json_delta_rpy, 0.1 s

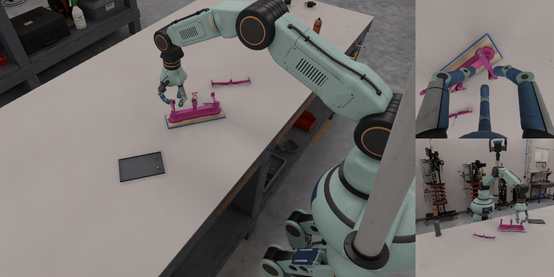R 635 4 90, 0 0 -100, 98 -21 0, 39, tips 0 -27 146, 23 13 146, -24 14 146. Base. Camera -14 649 836, 42 -54 -73, -79 -61 -1

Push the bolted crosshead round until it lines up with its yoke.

{"arm": {"position": {"x": 0.6, "y": 0.5, "z": 0.0}, "rotation": {"roll": 0.0, "pitch": 0.0, "yaw": 0.9}, "index": {"index_x": 1.0, "index_y": 1.2, "index_z": -0.5}}}
